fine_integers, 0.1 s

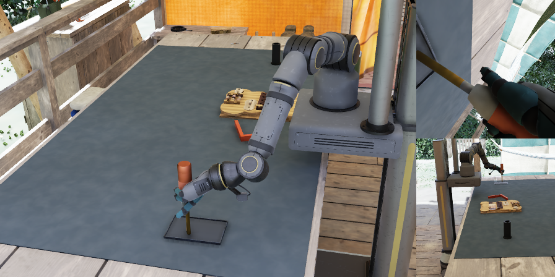R 422 466 118, 80 -47 -37, 48 87 -6, 0, tips 58 79 65, 17 26 67, 4 21 56. Base. Camera 33 1505 831, 24 -85 -46, -97 -26 -4
42185,46570,11763,4534,19185,-3913,0,5780,7895,6540,1733,2628,6739,412,2115,5618,0,0,0

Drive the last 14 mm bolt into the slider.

43127,47349,11708,2651,19423,-2660,0,5435,7977,6750,1823,2501,6013,464,2468,5071,8,-19,0
